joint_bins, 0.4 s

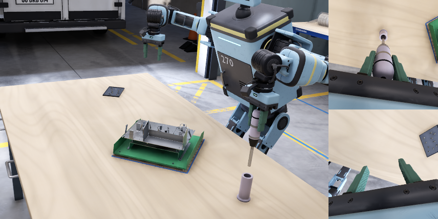R joints 125 73 -91 127 -81 96 18, 382 -331 1032, 1 0 -100, 60 -80 0, 69. L joints 132 80 -100 89 93 -100 9, 438 557 1047, -1 0 -100, 0 -100 0, 36. Torso joints 441. Base. Camera 1234 1381 1546, -44 -81 -39, -89 46 6

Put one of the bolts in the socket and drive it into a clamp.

128 128 128 128 128 128 127 160 128 128 128 128 128 128 128 0 128 128 109 128
